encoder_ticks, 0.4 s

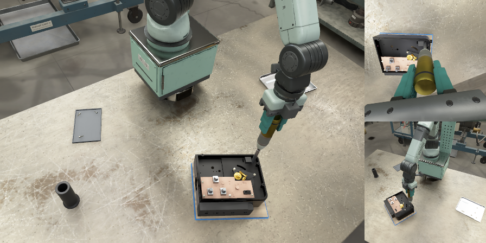R joints -24 31 -24 109 16 39 11, 468 0 245, 7 -4 -100, 34 94 -1, 33. Camera 662 -489 829, -46 40 -80, 57 82 8
1780,2398,1773,3290,2227,2497,2172,33

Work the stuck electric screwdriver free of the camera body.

1779,2400,1772,3288,2225,2499,2175,0
